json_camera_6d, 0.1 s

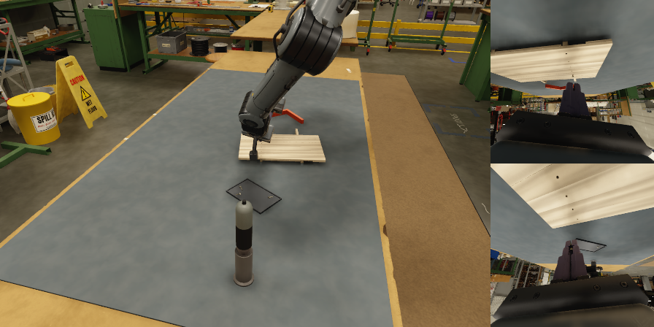R 59 -121 1129, -31 95 -8, 94 30 -14, 6. L 50 -93 1128, 10 12 99, -94 -30 13, 2. Base. Camera 626, 1 -84 -54
{"right": {"position": [0.059, -0.121, 1.129], "rotation": [0.105, 0.121, 0.987, 0.944, 0.299, -0.137], "gripper": 0.006}, "left": {"position": [0.050, -0.093, 1.128], "rotation": [-0.312, 0.946, -0.087, -0.945, -0.300, 0.130], "gripper": 0.002}, "base": [0.000, 0.000, 0.000]}

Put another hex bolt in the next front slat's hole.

{"right": {"position": [0.059, -0.121, 1.129], "rotation": [0.105, 0.120, 0.987, 0.944, 0.299, -0.137], "gripper": 0.000}, "left": {"position": [0.050, -0.093, 1.128], "rotation": [-0.313, 0.946, -0.087, -0.945, -0.300, 0.131], "gripper": 0.007}, "base": [0.000, 0.000, 0.000]}
